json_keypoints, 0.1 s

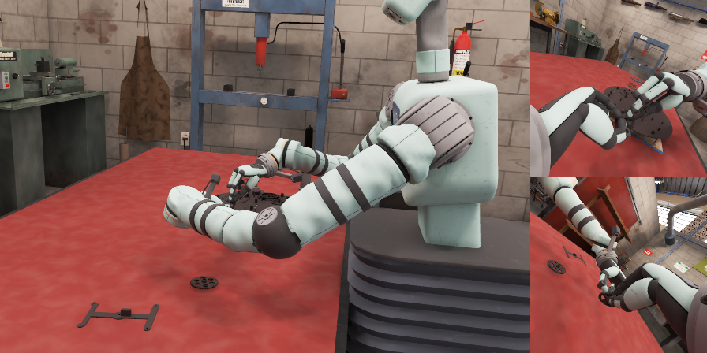R 479 -76 130, 38 39 -84, 56 63 54, 0, tips 12 35 104, 14 45 105, 5 38 53. L 489 -68 114, -66 -67 -35, -71 70 0, 0, tips 16 -30 91, 16 -44 91, 5 -38 53. Base. Camera 209 1106 501, 16 -96 -25, -98 -17 5
{"right": {"points": [433.7, -122.9, 230.7, 473.3, -82.4, 124.4, 484.4, -69.8, 135.2], "thumb": [12.3, 35.1, 104.1], "index": [13.7, 45.4, 105.0], "middle": [5.3, 37.6, 53.0]}, "left": {"points": [568.4, 12.4, 155.7, 482.3, -60.6, 113.7, 496.6, -74.7, 113.7], "thumb": [15.6, -30.5, 90.6], "index": [15.8, -44.0, 91.2], "middle": [5.4, -37.6, 52.7]}, "base": [0.0, 0.0, 0.000]}

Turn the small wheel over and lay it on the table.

{"right": {"points": [433.7, -123.0, 230.8, 473.2, -82.5, 124.5, 484.3, -69.9, 135.3], "thumb": [12.9, 42.7, 101.4], "index": [14.7, 37.7, 102.1], "middle": [5.3, 38.0, 52.2]}, "left": {"points": [568.5, 12.6, 155.7, 482.2, -60.2, 113.7, 496.8, -74.6, 113.7], "thumb": [15.6, -28.9, 90.6], "index": [15.9, -45.5, 91.2], "middle": [5.4, -37.7, 52.7]}, "base": [0.0, 0.1, 0.000]}
